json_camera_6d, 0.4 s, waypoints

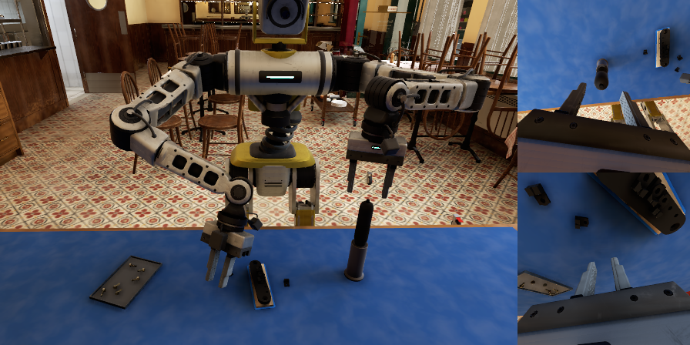R -96 243 742, -25 97 5, 84 24 -49, 28. L 240 36 714, -2 90 44, -95 -15 26, 62. Base. Camera 588, 2 -90 -44
{"right": {"position": [-0.096, 0.243, 0.742], "rotation": [0.481, 0.084, 0.873, 0.839, 0.244, -0.486], "gripper": 0.028}, "left": {"position": [0.240, 0.036, 0.714], "rotation": [-0.303, 0.411, -0.860, -0.953, -0.150, 0.264], "gripper": 0.062}, "base": [0.000, 0.000, 0.000]}

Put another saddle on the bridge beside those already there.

{"right": {"position": [-0.107, 0.255, 0.748], "rotation": [0.269, 0.085, 0.959, 0.948, 0.153, -0.279], "gripper": 0.028}, "left": {"position": [0.240, 0.036, 0.714], "rotation": [-0.303, 0.412, -0.859, -0.953, -0.150, 0.264], "gripper": 0.062}, "base": [0.000, 0.000, 0.000]}
